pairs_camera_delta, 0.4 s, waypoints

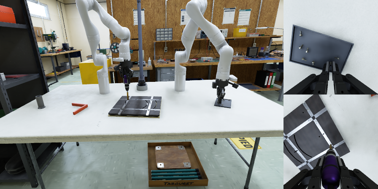R -106 -98 1093, 4 94 33, -76 -18 63, 31. L 516 35 1037, 4 94 33, -22 33 -92, 6. Camera 430, -4 -94 -33

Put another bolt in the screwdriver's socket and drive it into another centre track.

R: position x=+0 y=-1 z=+0 rotation rx=+0.0 ry=+0.0 rz=+0.0 grip=-10 | L: position x=+1 y=+5 z=+2 rotation rx=-0.2 ry=+5.7 rz=+2.0 grip=+1
